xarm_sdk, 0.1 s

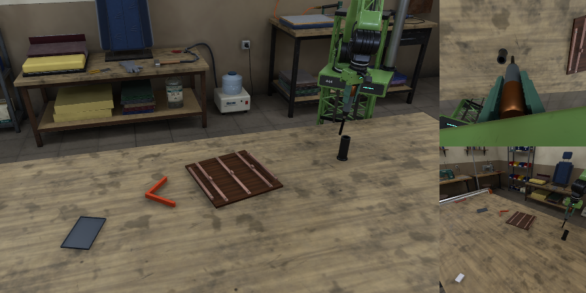R 698 136 288, -1 -8 -100, 82 -56 4, 30. Base. Camera 2132 365 874, -75 -43 -50, -49 87 -1
arm.set_servo_cartesian([697.6, 136.4, 288.4, 177.9, 4.3, 55.5])
arm.set_gripper_position(246)
base.move(0.0, 0.0, 0.0)

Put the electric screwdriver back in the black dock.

arm.set_servo_cartesian([657.9, 129.7, 284.3, 179.6, 1.7, 54.4])
arm.set_gripper_position(161)
